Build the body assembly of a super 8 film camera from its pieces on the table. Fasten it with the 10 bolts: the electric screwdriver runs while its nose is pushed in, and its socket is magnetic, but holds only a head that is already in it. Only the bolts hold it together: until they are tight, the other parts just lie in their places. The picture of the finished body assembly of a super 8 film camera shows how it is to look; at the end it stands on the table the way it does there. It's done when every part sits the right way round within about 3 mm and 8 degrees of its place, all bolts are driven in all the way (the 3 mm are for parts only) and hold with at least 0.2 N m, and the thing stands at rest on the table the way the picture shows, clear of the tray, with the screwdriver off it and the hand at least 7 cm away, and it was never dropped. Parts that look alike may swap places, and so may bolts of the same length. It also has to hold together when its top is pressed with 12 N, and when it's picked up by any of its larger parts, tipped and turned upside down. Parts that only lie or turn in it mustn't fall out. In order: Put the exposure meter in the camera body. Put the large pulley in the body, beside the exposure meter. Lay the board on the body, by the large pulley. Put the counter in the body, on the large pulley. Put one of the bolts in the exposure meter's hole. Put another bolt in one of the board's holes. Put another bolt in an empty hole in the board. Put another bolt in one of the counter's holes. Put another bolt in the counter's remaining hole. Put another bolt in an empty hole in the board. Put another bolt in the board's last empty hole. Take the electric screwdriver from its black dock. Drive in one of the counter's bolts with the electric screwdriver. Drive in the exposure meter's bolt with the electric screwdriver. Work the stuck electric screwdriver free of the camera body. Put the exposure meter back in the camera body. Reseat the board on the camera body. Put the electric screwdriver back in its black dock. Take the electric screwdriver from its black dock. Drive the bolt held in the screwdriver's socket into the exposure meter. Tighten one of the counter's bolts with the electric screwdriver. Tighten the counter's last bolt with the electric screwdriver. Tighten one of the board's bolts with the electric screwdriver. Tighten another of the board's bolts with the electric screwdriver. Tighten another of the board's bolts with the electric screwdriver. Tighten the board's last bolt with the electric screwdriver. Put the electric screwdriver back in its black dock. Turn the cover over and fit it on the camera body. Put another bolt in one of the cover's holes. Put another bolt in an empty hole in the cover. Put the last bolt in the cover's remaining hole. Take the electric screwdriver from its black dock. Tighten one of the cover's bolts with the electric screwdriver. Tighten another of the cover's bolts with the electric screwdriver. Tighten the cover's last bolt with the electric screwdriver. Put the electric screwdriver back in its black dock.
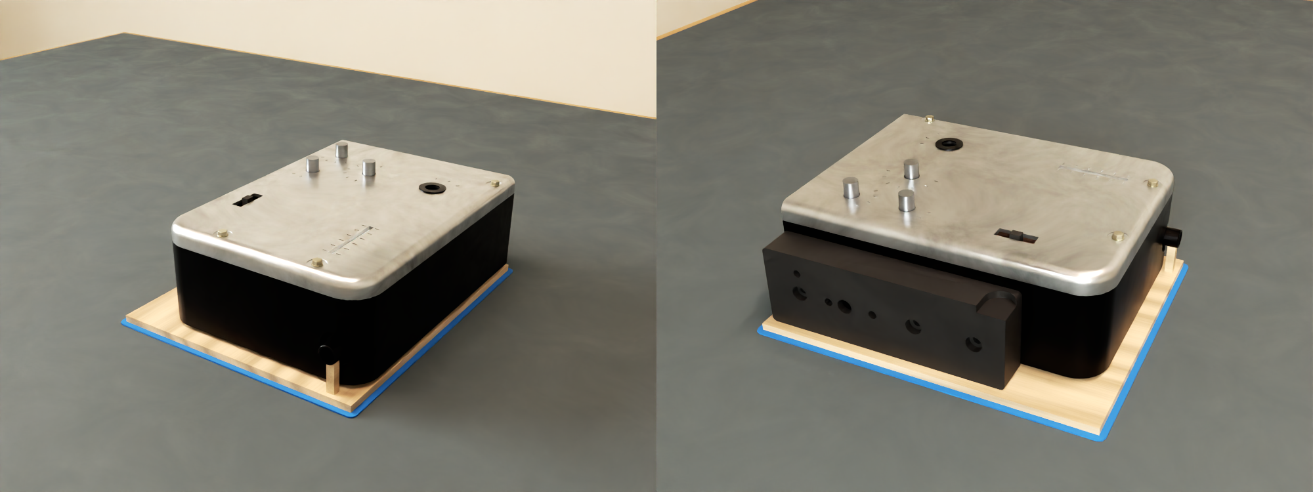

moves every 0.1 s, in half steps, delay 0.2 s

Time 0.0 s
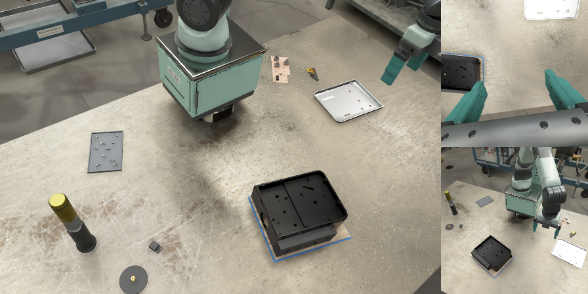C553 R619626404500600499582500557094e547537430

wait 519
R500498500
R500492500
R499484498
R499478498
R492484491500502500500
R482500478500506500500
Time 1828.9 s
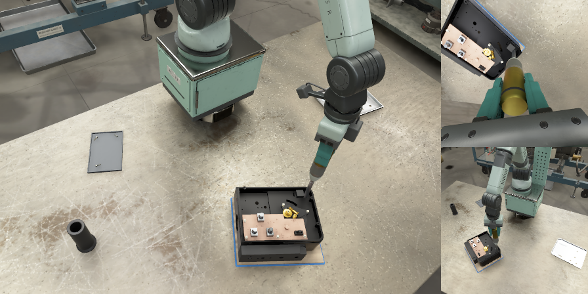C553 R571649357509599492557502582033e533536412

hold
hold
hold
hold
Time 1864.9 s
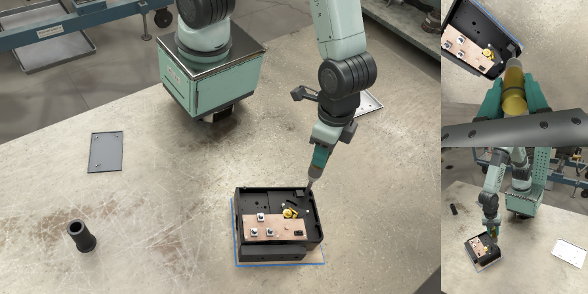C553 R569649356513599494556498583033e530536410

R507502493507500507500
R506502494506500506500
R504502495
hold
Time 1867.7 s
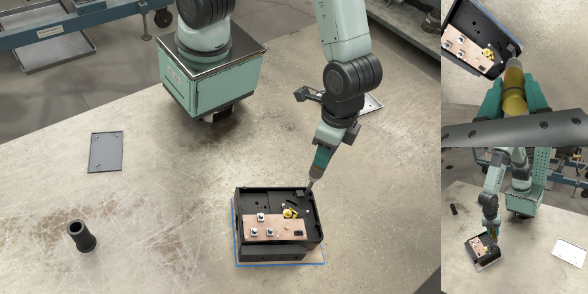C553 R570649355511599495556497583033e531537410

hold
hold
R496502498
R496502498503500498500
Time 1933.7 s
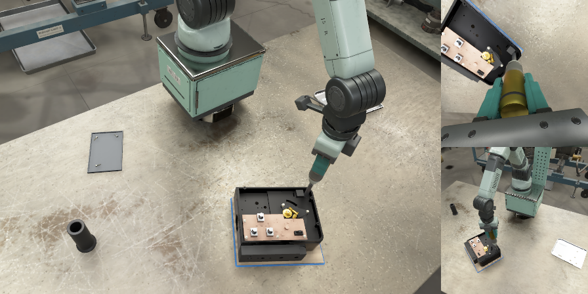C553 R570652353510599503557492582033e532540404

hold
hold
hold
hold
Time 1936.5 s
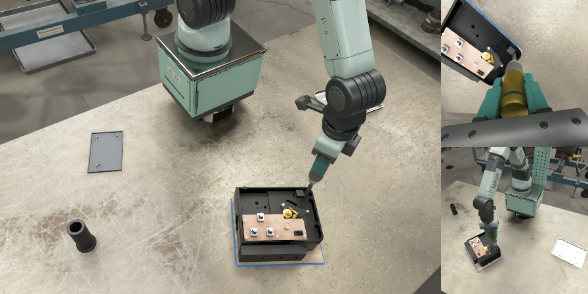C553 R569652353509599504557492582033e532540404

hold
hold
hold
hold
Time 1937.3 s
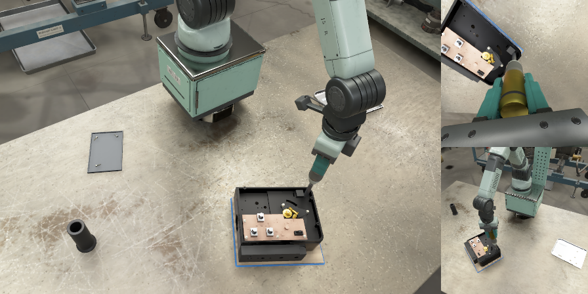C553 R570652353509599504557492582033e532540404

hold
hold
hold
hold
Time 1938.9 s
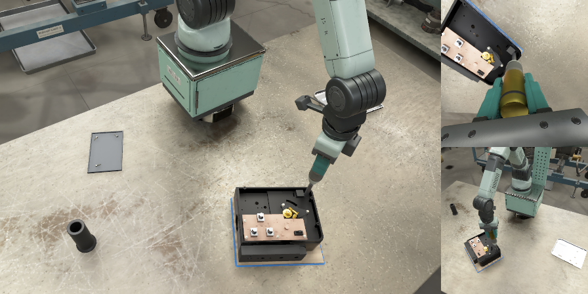C553 R570652353510599504557492582033e532540404

hold
hold
hold
hold
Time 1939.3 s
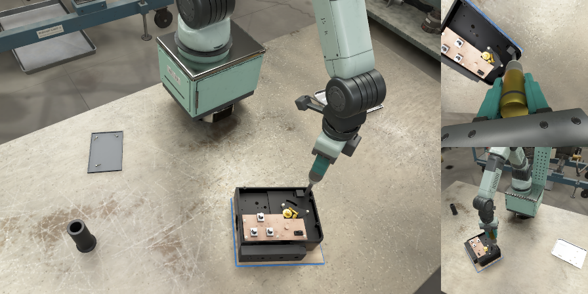C553 R570652353510599504557492582033e532540404

hold
hold
hold
hold
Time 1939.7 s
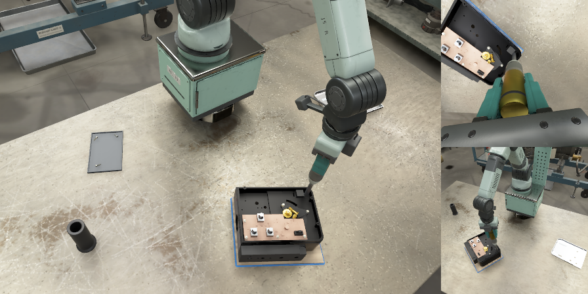C553 R570652353510599504557492582033e532540404

hold
hold
hold
hold
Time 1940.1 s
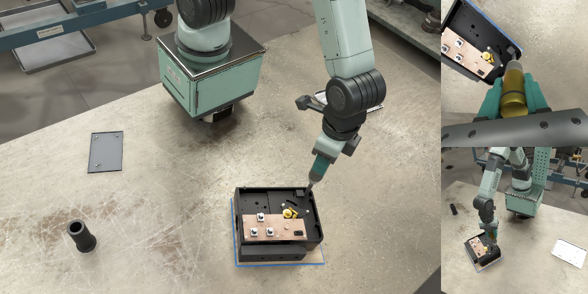C553 R570652353509600503557492582033e532540404

hold
hold
hold
hold
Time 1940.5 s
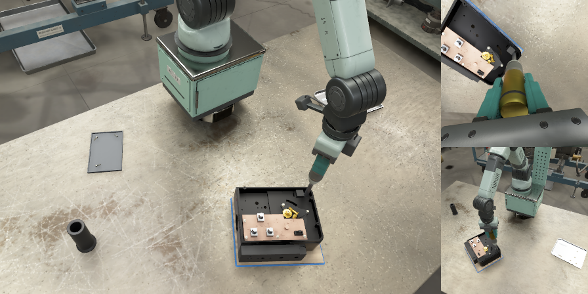C553 R569652353510599504557491582033e532540404

hold
hold
hold
hold
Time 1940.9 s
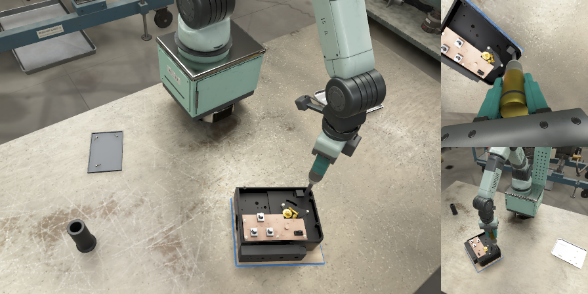C553 R570652353510599504557491582033e532540404

hold
hold
hold
hold
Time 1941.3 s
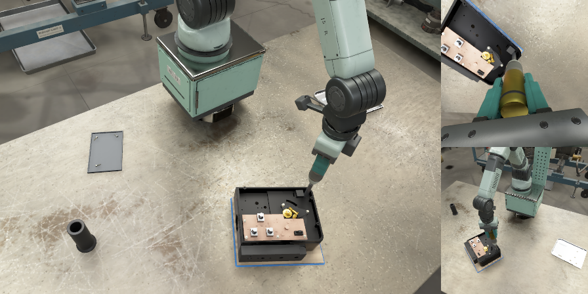C553 R569652353510599504557491582033e532540404

hold
hold
hold
hold
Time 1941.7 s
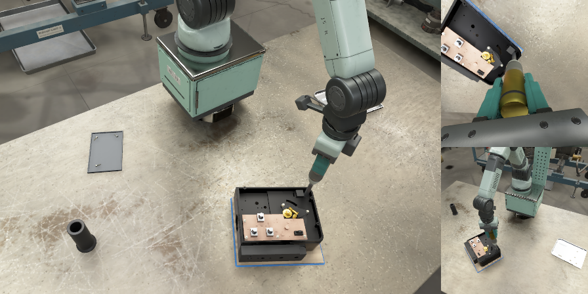C553 R570652353510599504557492582033e532540404

hold
hold
hold
hold
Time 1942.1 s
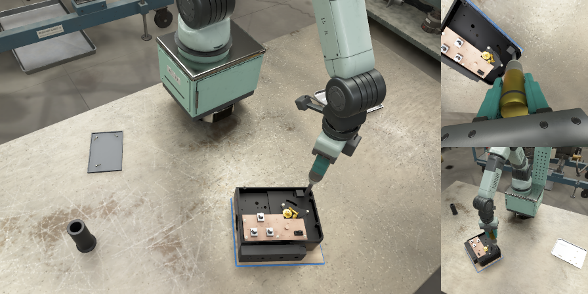C553 R570652353510599504557491582033e532540404

hold
hold
hold
hold
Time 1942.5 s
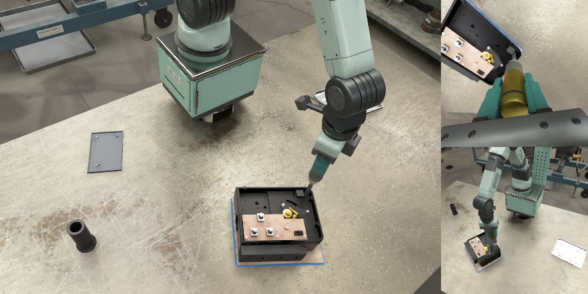C553 R570652353510599504557491582033e532540404

hold
hold
hold
hold
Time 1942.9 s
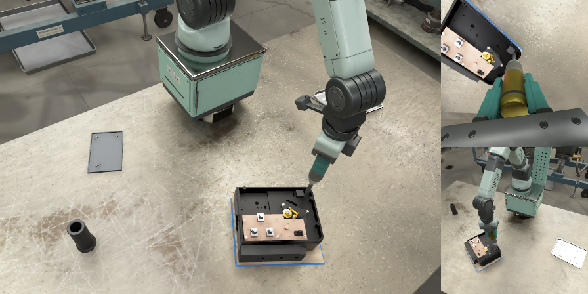C553 R570652353509600503557492582033e532540404

hold
hold
hold
hold
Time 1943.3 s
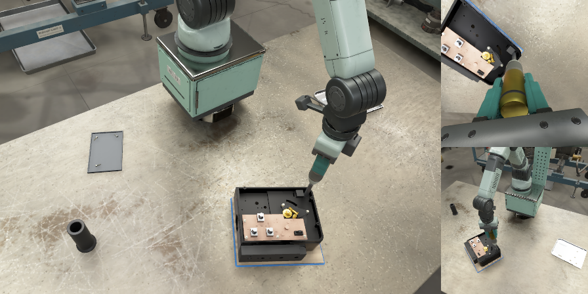C553 R570652353510599504557492582033e532540404

hold
hold
hold
hold
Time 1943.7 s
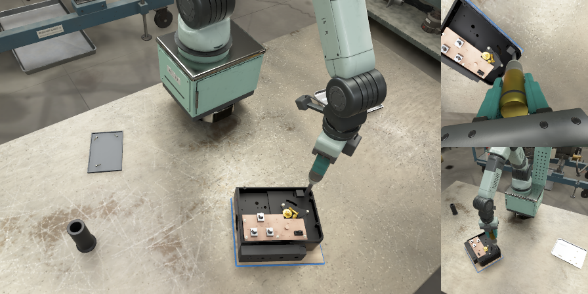C553 R570652353509599504557492582033e532540404

hold
hold
hold
hold
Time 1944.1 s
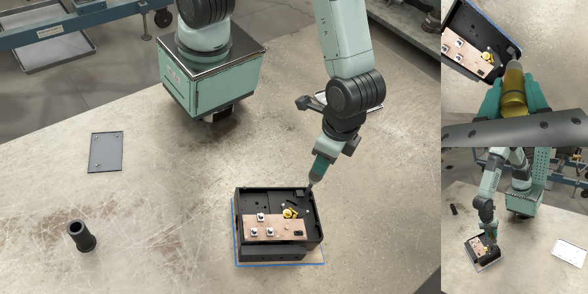C553 R569652353510599504557491582033e532540404

hold
hold
hold
hold
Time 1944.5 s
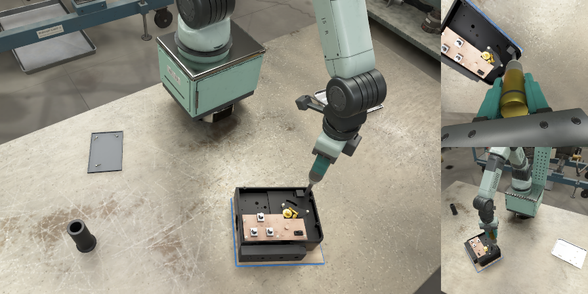C553 R570652353510599504557492582033e532540404

hold
hold
hold
hold
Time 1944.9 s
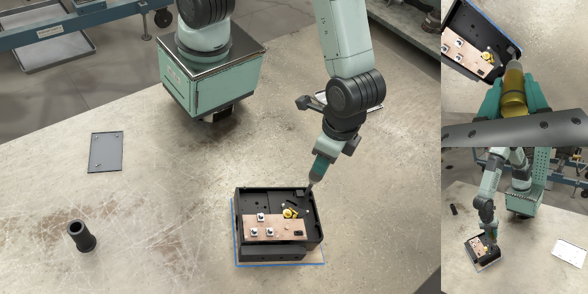C553 R569652353510599504557491582033e532540404

hold
hold
hold
hold
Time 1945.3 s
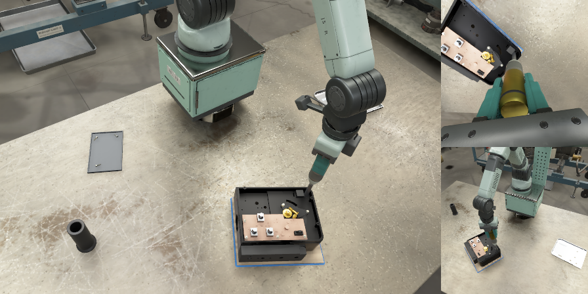C553 R570652353510599504557491582033e532540404

hold
hold
hold
hold
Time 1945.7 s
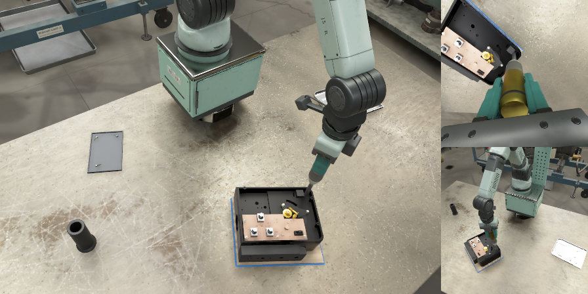C553 R570652353510599504557491582033e532540404

hold
hold
hold
hold
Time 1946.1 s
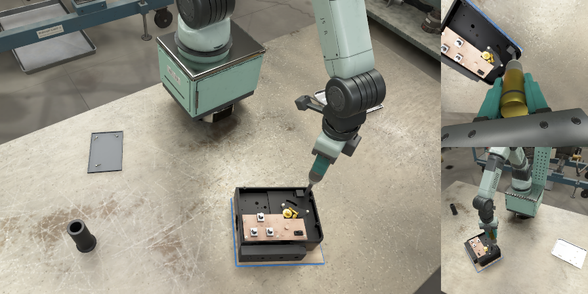C553 R570652353510599504557491582033e532540404

hold
hold
hold
hold
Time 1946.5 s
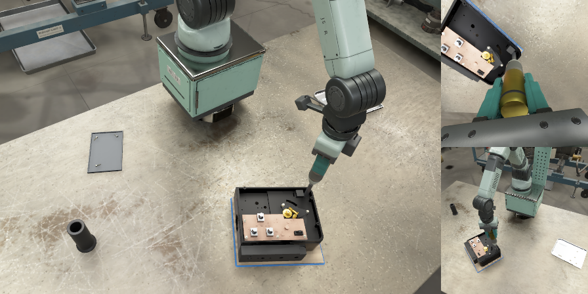C553 R570652353510599504557491582033e532540404

hold
hold
hold
hold
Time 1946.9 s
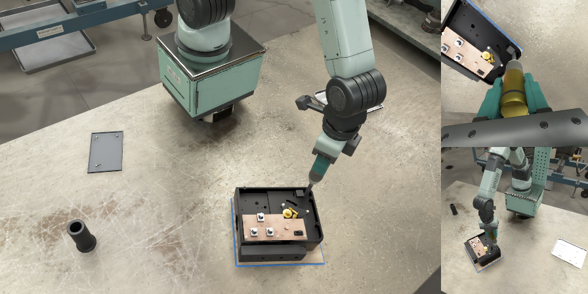C553 R570652353510599504557492582033e532540404

hold
hold
hold
hold
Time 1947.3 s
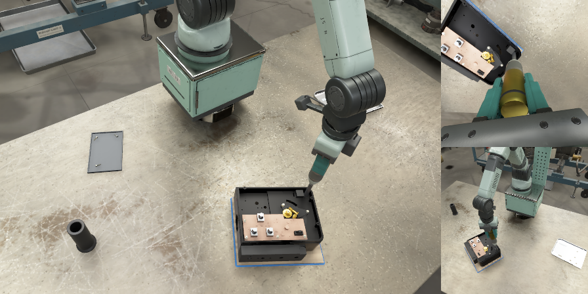C553 R570652353510599504557491582033e532540404

hold
hold
hold
hold
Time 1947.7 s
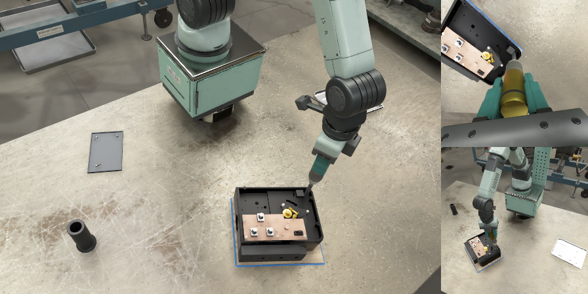C553 R570652353510599504557491582033e532540404

hold
R498506501501500502500
R498506501
hold
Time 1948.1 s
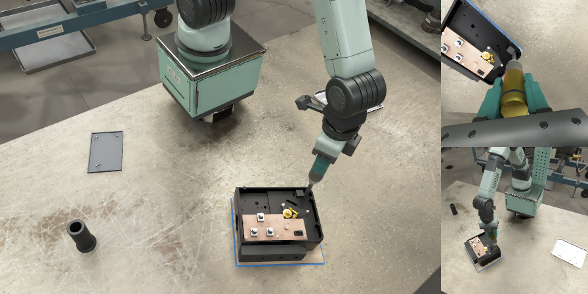C553 R570652353510599504557491582033e532540404

hold
hold
hold
hold
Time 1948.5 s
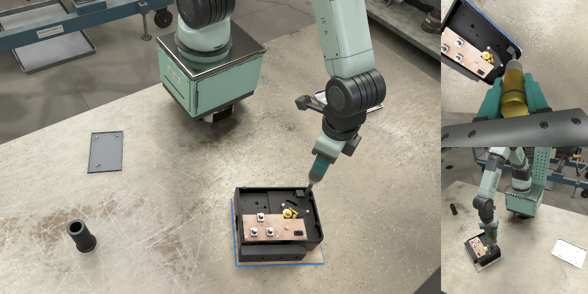C553 R569652353510599504557491582033e532540404

hold
hold
hold
hold
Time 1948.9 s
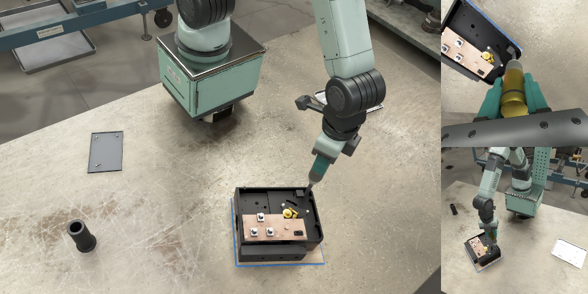C553 R570652353510599504557491582033e532540404

hold
hold
hold
hold
